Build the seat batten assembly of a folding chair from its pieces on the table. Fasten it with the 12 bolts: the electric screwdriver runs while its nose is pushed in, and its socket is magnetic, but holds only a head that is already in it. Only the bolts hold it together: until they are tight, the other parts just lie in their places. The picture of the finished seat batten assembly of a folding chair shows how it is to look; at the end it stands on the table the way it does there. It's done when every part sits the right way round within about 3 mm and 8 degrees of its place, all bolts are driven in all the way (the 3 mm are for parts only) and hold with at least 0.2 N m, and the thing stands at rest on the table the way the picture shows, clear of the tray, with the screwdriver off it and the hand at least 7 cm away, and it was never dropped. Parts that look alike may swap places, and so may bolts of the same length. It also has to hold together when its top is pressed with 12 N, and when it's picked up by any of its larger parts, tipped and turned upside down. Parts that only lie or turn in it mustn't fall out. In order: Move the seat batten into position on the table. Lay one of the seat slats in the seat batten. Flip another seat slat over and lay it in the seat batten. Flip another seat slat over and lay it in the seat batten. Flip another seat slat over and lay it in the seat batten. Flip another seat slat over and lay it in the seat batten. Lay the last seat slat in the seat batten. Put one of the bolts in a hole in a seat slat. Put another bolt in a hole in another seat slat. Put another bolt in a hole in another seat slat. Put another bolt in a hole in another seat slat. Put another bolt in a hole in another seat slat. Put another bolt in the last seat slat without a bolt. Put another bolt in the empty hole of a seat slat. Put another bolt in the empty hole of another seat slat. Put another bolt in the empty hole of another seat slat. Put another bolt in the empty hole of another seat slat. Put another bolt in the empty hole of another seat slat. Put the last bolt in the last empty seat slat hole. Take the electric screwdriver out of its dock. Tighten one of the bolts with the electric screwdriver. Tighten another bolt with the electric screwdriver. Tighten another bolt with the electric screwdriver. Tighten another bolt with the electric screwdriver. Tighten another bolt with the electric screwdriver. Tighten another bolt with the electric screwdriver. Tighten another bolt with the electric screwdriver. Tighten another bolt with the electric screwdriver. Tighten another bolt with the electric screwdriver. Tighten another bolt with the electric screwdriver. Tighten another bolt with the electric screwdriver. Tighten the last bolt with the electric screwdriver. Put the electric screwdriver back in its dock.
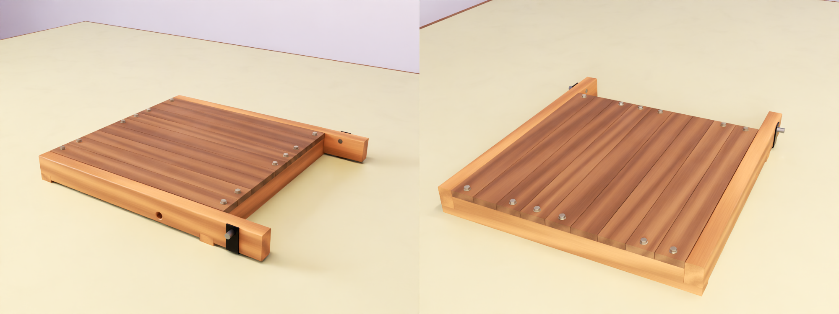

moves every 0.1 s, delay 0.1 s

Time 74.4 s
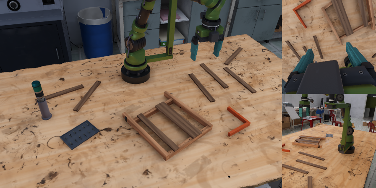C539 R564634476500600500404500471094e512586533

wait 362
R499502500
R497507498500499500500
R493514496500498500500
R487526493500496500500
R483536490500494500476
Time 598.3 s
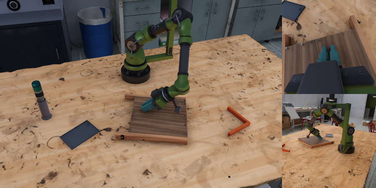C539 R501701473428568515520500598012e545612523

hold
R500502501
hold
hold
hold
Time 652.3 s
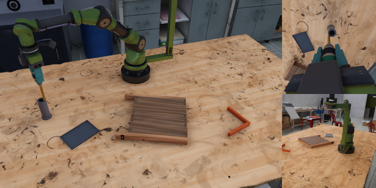C539 R393654467498600500434499575035e457605510

R552501485500489499500
R552505485500489499500
R551507485501489499500
R551507484501488500500
R551507484500488500500
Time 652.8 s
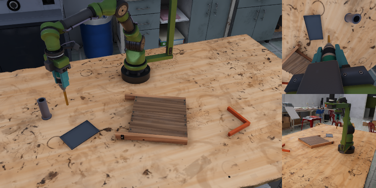C539 R421656459499600501420499560035e474595514

R551507485500488500500
R551507485500488499500
R550506486500488499500
R550506485500488500500
R551506485500488500500
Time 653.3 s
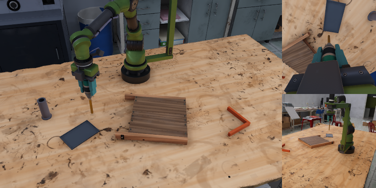C539 R448660451499600500409499540035e485591517

R551508485500488499500
R550508485500489499500
R548508486500490500500
R546509487500490500500
R539511489500492500500
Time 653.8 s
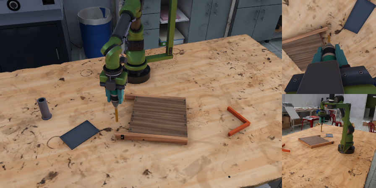C539 R475665442499600501402499520035e493591516

R530512491499494500500
R518511494499496499500
R508509498
R502505499500500500500
hold
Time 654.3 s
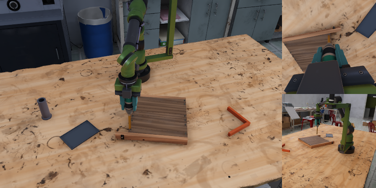C539 R487671439500600500401500512035e497593513

R500499500
hold
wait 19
R500500501
R501502505
R502502506
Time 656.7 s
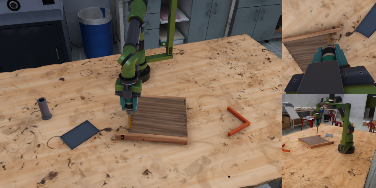C539 R487671439500600500401500512035e497593513

R501502503
R500502501
R500502500
R500502500
R500502500
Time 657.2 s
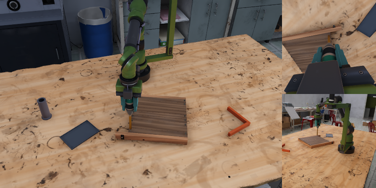C539 R487673440500600500401500512035e497592514

R500503500
R500503500
R500504500
hold
hold
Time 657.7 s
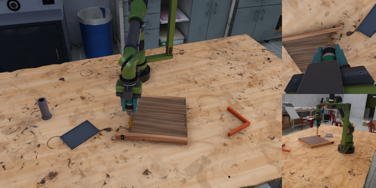C539 R487674440500600500401500512035e497592514

R500504500
hold
hold
R500503500
hold
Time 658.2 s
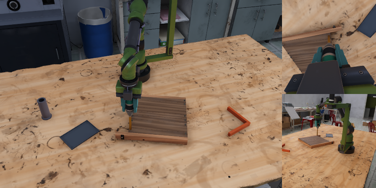C539 R487674440500600500401500512035e497592514

R500504500
hold
hold
hold
hold
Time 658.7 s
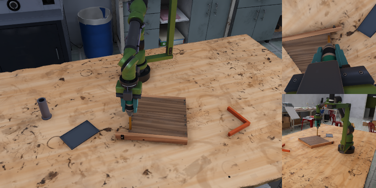C539 R487674440500600500401500512035e497593513

hold
hold
R500504500
hold
hold
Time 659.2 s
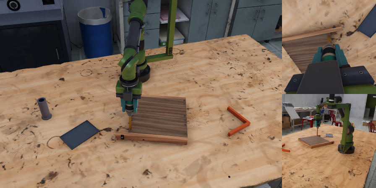C539 R487674440500600500401500512035e497593513

hold
hold
hold
hold
hold
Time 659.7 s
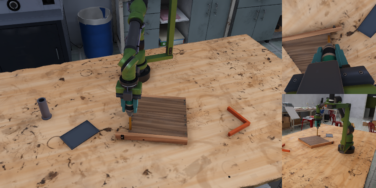C539 R487675440500600500401500512035e497593513

hold
R500503500
R500504500
hold
hold
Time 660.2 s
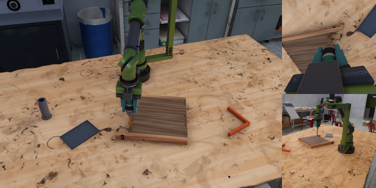C539 R487675440500600500401500512035e497593513

hold
hold
hold
hold
hold
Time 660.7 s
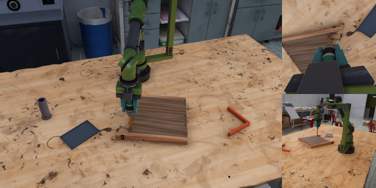C539 R487675440500600500401500512035e497593513

hold
R500503500
hold
hold
R501503500
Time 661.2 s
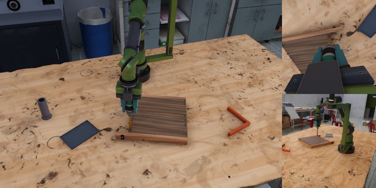C539 R487675440500600500401500512035e497593513

hold
hold
R500503500
hold
hold
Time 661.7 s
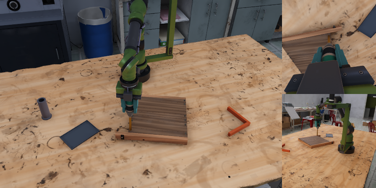C539 R487675441499600500401499513035e497593513

R500503500
hold
hold
hold
Re492500499
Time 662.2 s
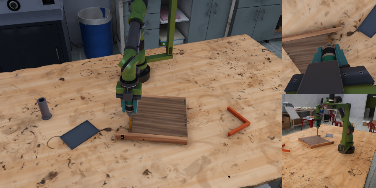C539 R487675441500600500401500513035e497593513

hold
R500503500
hold
hold
hold
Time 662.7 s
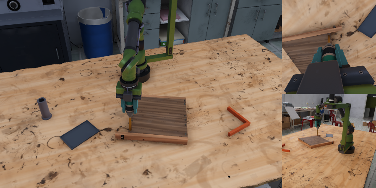C539 R487675441500600500401500512035e495592514

hold
R500503500
hold
hold
hold
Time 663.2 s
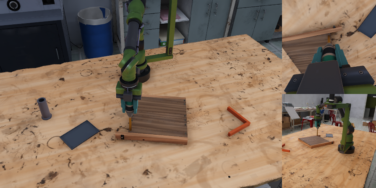C539 R487676440500600500401500512035e495592513

R500503500500501500500
hold
hold
R500504500
hold
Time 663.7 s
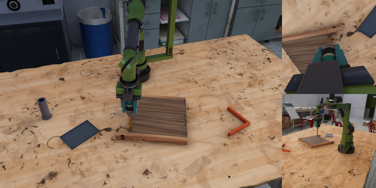C539 R487676440500600500401500512035e495593513

R501503500
hold
R500503500
R500504500
hold
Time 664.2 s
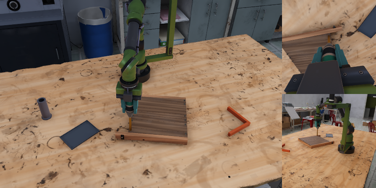C539 R487676440500600500401500512035e495593513

hold
hold
hold
hold
hold
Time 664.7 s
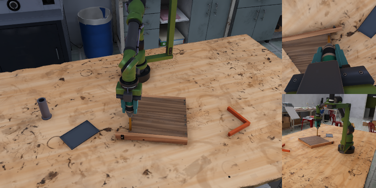C539 R487676440500600500401500512035e495593513

hold
hold
hold
hold
hold
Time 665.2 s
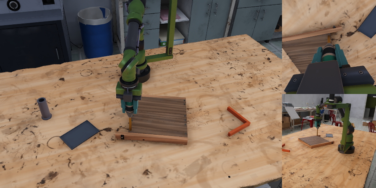C539 R487676440500600500401500512035e495593513

hold
hold
hold
hold
hold
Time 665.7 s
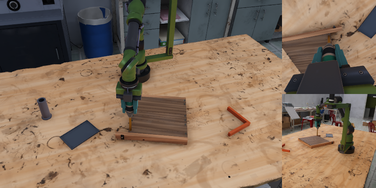C539 R487676440500600500401500512035e495593513

hold
hold
hold
hold
hold
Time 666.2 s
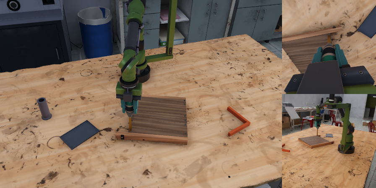C539 R487676440500600500401500512035e495593513

hold
hold
hold
hold
hold
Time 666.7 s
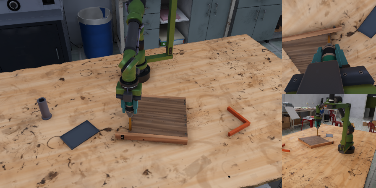C539 R487676440500600500401500512035e495593513

hold
hold
hold
hold
hold
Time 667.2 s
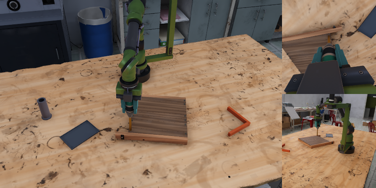C539 R487676440500600500401500512035e495593513

hold
hold
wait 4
R503503500500500502500
R510502499501500509500
R516502498502500515500
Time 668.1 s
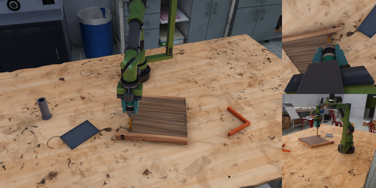C539 R487676440498600500401498512035e495593513

R518504498502500518500
R518505499502500517500
R517506499501500517500
R515506499501500515500
R508502499501500508500
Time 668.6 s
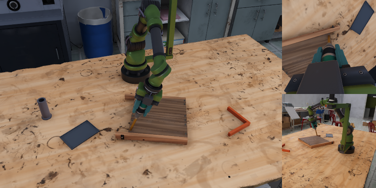C539 R497677439464593504408463511035e508597510

R501497500
R496491500500500495500
R493487501499500492500
R488486501498500488500
R491488501499500487500
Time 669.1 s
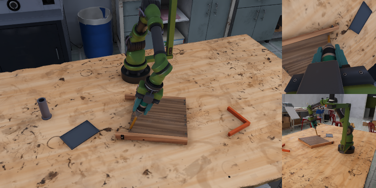C539 R496674439468595504406468512035e509597510

R506492499499500490500
R524496496499500494500
R539498494499499495500
R547499494500499495500
R550498494500500494500
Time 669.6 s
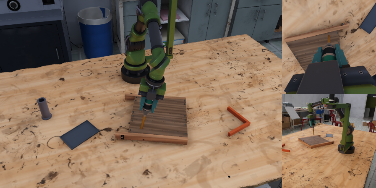C539 R504671438482598502402482512035e506595512

R551498493499500494500
R551498493499500494500
R550498493499500493500
R549498494499500493500
R543498494499500494500
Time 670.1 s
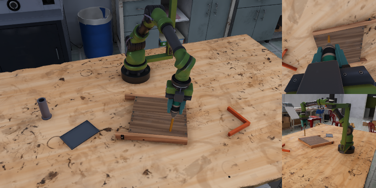C539 R534670434494600501401494512035e513601507

R532499496500500496500
R519499497500500498500
R509499499
hold
hold
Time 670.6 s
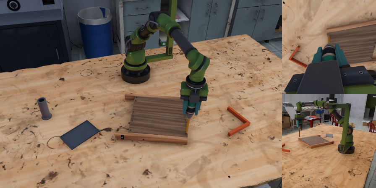C539 R547670432499600501401499512035e518606504

hold
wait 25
R500502503
R500504505
R500506504
R500506501
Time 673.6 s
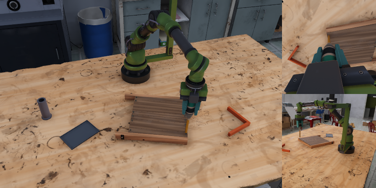C539 R546671433499600500401499512035e518605504

R500506500
R500506500
R500505500
R500505500
hold
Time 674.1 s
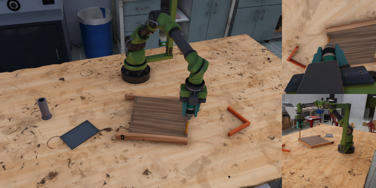C539 R546674433499600501401499512035e518605504

hold
R500504500
hold
hold
R500504500
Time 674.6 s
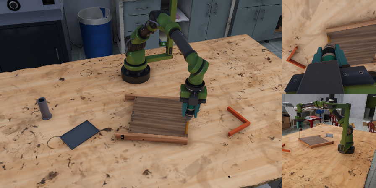C539 R546674433499600501401499512035e518605504

hold
hold
R500504500
hold
R500505500
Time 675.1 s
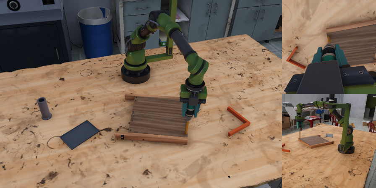C539 R547674433499600501401499512035e518605504

hold
hold
hold
hold
hold
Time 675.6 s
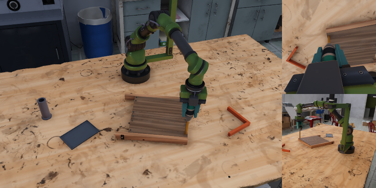C539 R547675433499600501401499512035e518605504

R500504500
hold
hold
R500504500
R500505500
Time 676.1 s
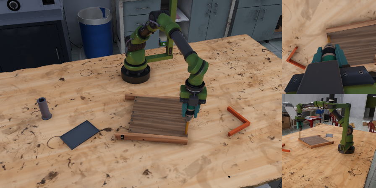C539 R546675433499600501401499512035e518605504

hold
hold
hold
hold
hold
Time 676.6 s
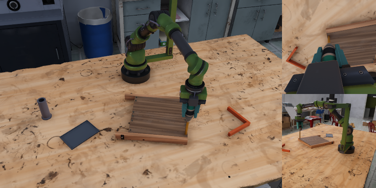C539 R546675433499600501401499512035e518605504

hold
R500504500
hold
R500504500
hold
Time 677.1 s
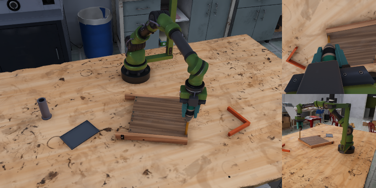C539 R546675433499600501401499512035e518605504

R500504500
hold
R500505500
hold
R500504500
